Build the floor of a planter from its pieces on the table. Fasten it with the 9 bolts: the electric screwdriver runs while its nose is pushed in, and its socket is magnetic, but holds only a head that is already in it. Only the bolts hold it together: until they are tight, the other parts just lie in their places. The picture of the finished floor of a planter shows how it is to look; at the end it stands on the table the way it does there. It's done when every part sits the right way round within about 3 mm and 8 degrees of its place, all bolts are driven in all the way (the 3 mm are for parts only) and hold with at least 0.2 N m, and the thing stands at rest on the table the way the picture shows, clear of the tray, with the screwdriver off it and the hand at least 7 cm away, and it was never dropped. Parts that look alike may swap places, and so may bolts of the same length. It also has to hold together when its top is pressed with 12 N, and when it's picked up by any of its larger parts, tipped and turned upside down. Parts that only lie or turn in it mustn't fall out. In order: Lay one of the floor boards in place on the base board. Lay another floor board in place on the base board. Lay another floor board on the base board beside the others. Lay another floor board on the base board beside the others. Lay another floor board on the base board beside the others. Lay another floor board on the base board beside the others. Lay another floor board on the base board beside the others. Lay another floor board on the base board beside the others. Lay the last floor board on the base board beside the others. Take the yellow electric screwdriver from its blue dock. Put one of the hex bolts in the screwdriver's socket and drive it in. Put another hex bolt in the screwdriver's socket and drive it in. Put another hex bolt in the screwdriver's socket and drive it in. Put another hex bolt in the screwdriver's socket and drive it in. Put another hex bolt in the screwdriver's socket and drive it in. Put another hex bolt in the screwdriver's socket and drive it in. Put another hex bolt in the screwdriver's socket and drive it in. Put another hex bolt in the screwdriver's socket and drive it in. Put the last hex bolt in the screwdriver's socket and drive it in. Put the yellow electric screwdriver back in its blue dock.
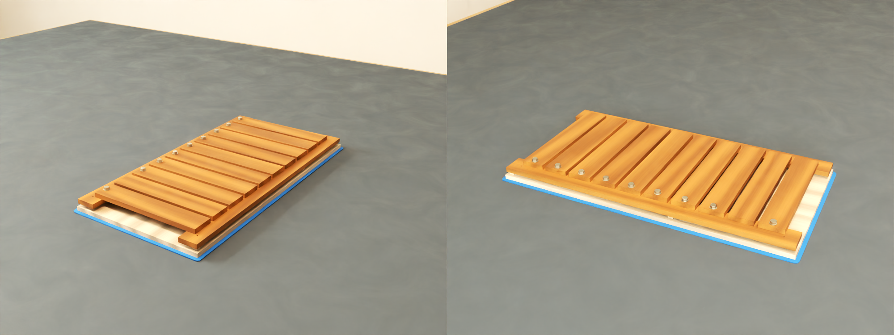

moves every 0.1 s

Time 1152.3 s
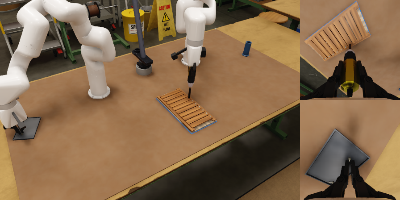C540 R338725453500600499431499428007e405598500 L546682513501600501498499600033e557589614

hold
hold
hold
hold
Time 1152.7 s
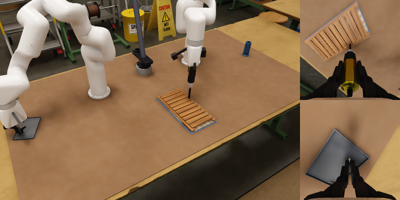C540 R338725453500600499431499428007e405598499 L546682513501600501498499600033e557589614

L500504502
hold
hold
hold
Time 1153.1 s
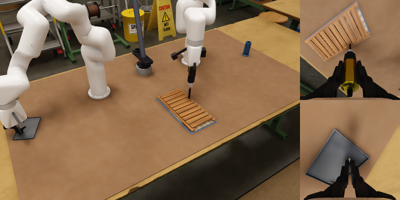C540 R338725453500600499431499428007e405598499 L546682513501600501498499600033e557589614

L500504501
L500505501
hold
hold
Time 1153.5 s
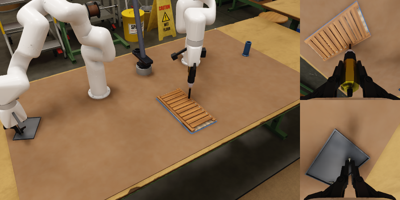C540 R338725453500600499431499428007e405598499 L546682513501600501498499600033e557589614

hold
L500505501
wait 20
R501494501
R500483501
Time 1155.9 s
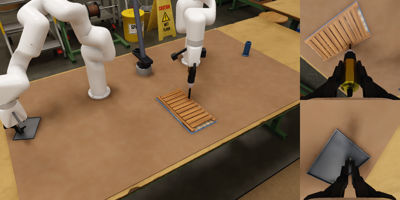C540 R339723453500600500431500428007e405598500 L546682513501600501498499600033e557589614

R493483499
R488495498
R489503499
hold
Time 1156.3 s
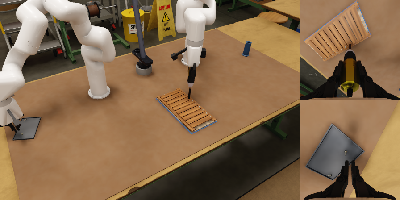C540 R335721453500600500431500428007e404598501 L546682513501600501498499600033e557589614

hold
hold
hold
hold
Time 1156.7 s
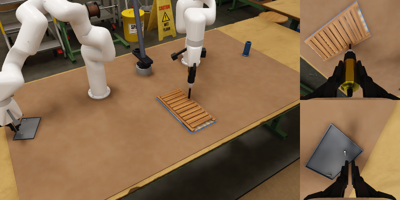C540 R335721453500600500431500428007e404598500 L546682513501600501498499600033e557589614

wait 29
R501496501
R504486502
R506485502
R508502501
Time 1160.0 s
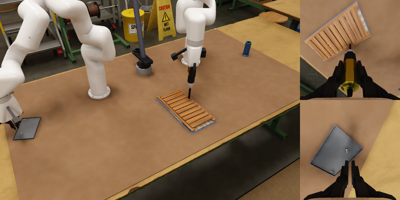C540 R336716453500600499431499428007e406596504 L546682513501600501498499600033e557589614

R510518502
R506514501
hold
hold
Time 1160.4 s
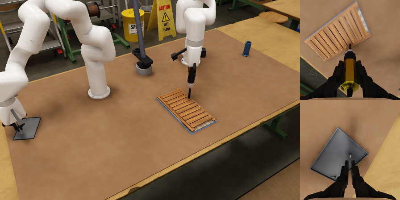C540 R338721454500600500431500428007e406596502 L546682513501600501498499600033e557589614

hold
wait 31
R500501499502500502500
R501503498508500508500e512503488
R503505497513500513500
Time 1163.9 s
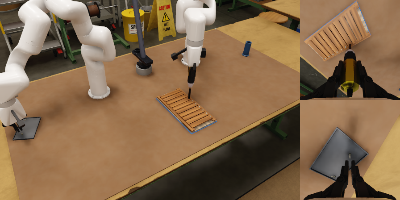C540 R338721453498600502431500428007e407597500 L546682513501600501498499600033e557589614

R503507497511499512500
R500506499507500507500
R500506499503500503500
hold
